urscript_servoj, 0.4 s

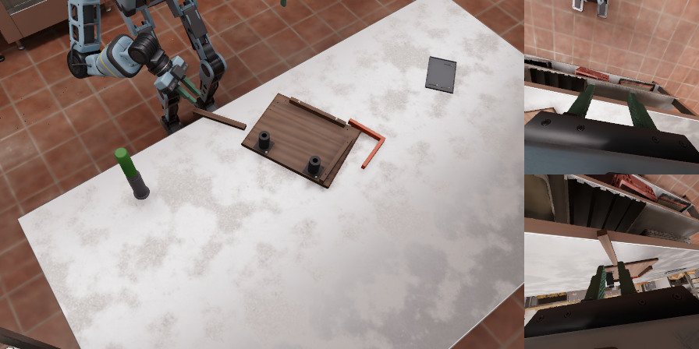R joints 39 26 -16 129 -148 82 3, 497 -175 840, 60 37 -71, -52 85 0, 22. L joints 94 62 -57 129 -92 105 -117, 398 284 931, 0 0 -100, 0 100 0, 60. Torso joints 384. Base. Camera 1350 -533 1961, -39 29 -88, 58 81 1
servoj([0.6779, 0.4526, -0.2758, 2.2598, -2.5887, 1.4359, 0.0602]) # right
rq_move(204) # right
servoj([1.6447, 1.0839, -0.9904, 2.2485, -1.6019, 1.8413, -2.0362]) # left
rq_move(117) # left
set_torso([0.384])
set_base([0.000, 0.000, 0.0000])

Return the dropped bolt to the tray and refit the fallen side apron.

servoj([0.5329, 0.5142, -0.1996, 2.2943, -2.5311, 1.3446, -0.0046]) # right
rq_move(172) # right
